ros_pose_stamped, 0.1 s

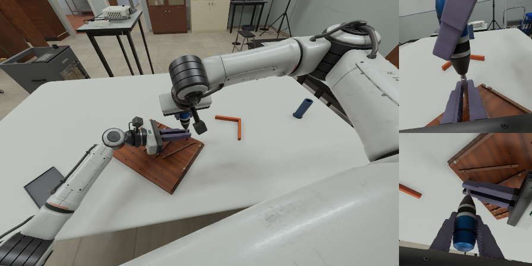R 508 -97 159, 56 -4 -83, 8 100 0, 37. L 496 -99 64, 6 -94 -35, -100 -7 -1, 11. Base. Head -20 50. Camera 142 -26 496, 60 -22 -77, -34 -94 0
right_pose: {position: {x: 0.5079, y: -0.0974, z: 0.1592}, orientation: {x: 0.036, y: 0.956, z: -0.012, w: 0.291}}
right_gripper: {position: 0.0374}
left_pose: {position: {x: 0.4962, y: -0.0990, z: 0.0645}, orientation: {x: 0.597, y: -0.563, z: 0.420, w: 0.388}}
left_gripper: {position: 0.0108}
base: {forward: 0.0000, left: 0.0000, turn_left: 0.000}
head: {pan: -0.348, tilt: 0.874}

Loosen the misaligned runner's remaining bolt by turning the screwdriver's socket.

right_pose: {position: {x: 0.5076, y: -0.0974, z: 0.1592}, orientation: {x: 0.015, y: 0.958, z: -0.010, w: 0.287}}
right_gripper: {position: 0.0274}
left_pose: {position: {x: 0.4961, y: -0.0981, z: 0.0645}, orientation: {x: 0.608, y: -0.551, z: 0.428, w: 0.381}}
left_gripper: {position: 0.0001}
base: {forward: 0.0000, left: 0.0001, turn_left: 0.000}
